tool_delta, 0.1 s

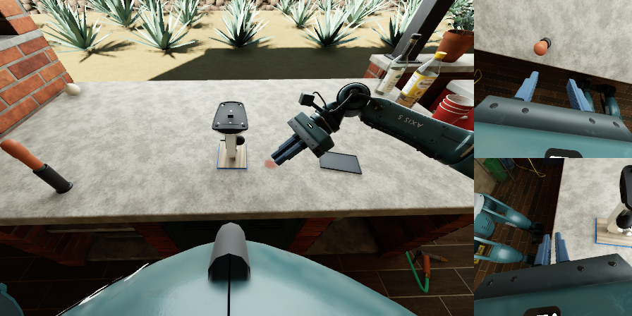R 107 339 318, -73 64 -25, -32 1 95, 10. L -560 225 317, -1 100 2, 100 1 2, 56. Base. Camera 533, 0 73 68, 100 0 0

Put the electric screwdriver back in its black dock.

done
